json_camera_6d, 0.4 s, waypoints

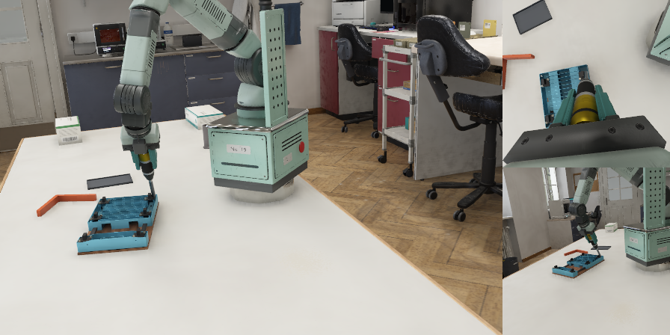R -287 -12 1528, 2 69 72, 100 -7 4, 34. Camera 1347, -6 -95 -30
{"arm": {"position": [-0.287, -0.012, 1.528], "rotation": [-0.080, -0.716, 0.693, 0.997, -0.070, 0.042], "gripper": 0.034}}

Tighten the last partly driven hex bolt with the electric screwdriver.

{"arm": {"position": [-0.292, -0.030, 1.521], "rotation": [-0.079, -0.699, 0.711, 0.997, -0.071, 0.040], "gripper": 0.000}}
